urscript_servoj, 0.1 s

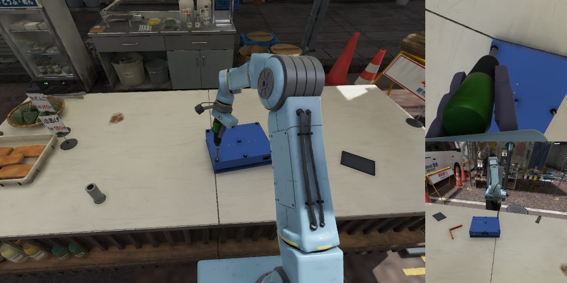R joints -1 42 11 83 -8 75 39, 605 138 264, -19 29 -94, 83 56 0, 31. Torso joints 572. Base. Camera 21 180 801, 69 -4 -72, -6 -100 0
servoj([-0.0216, 0.7402, 0.1945, 1.4526, -0.1433, 1.3101, 0.6761])
rq_move(146)
set_torso([0.572])
set_base([0.000, 0.000, 0.0000])

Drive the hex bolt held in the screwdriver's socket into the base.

servoj([-0.0263, 0.7084, 0.1625, 1.5030, -0.0704, 1.2409, 0.7914])
rq_move(255)
set_base([0.000, 0.000, -0.0001])
